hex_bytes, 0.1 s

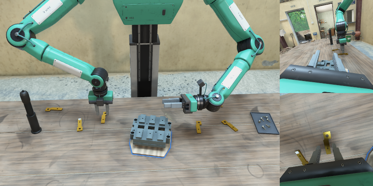R -186 827 953, -1 100 0, 100 1 0, 36. L 110 681 845, -100 0 -5, -5 35 94, 42. Camera 864, 0 60 80, 100 0 0

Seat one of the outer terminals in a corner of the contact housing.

80080C8267E38047E3ABF8008008008008008009E9
